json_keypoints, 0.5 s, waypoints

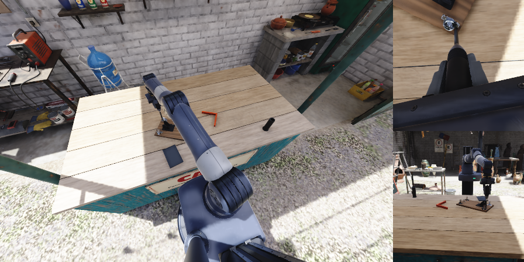R 755 185 928, 14 3 -99, -25 97 0, 32. Base. Camera 11 132 1604, 54 -18 -82, -31 -95 0
{"arm": {"points": [738.1, 180.9, 1046.3, 761.3, 159.5, 927.6, 748.0, 209.9, 927.4]}, "base": [0.0, 0.0, 0.000]}

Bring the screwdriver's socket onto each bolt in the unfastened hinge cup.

{"arm": {"points": [735.8, 181.0, 1046.1, 755.0, 175.1, 927.3, 749.8, 194.8, 927.2]}, "base": [0.0, -0.1, 0.000]}
